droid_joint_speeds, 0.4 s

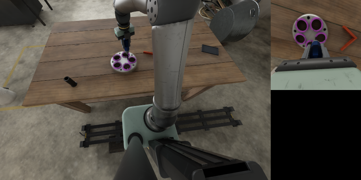R joints -11 22 5 95 -2 64 -3, 534 134 181, 0 0 -100, 34 -94 0, 33. Torso joints 403. Base. Camera -9 142 631, 40 -5 -91, -13 -99 0

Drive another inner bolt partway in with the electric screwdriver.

[0.00, 0.00, 0.00, -0.01, 0.00, 0.00, 0.00, 0.79, 0.000, 0.000, 0.000, 0.000]
